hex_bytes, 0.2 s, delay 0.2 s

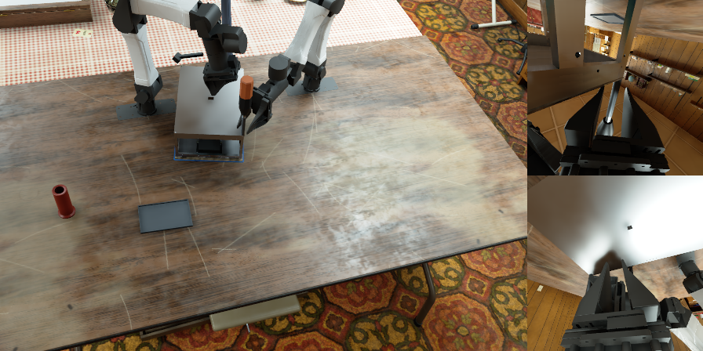R -52 1119 1224, 27 96 -7, 14 3 99, 22. L 48 1169 1119, -57 11 -82, 82 1 -57, 34. Camera 2071, 7 78 63, 100 -9 0

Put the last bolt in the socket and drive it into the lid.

85A8848777BB84F757B448008008008008008008DC
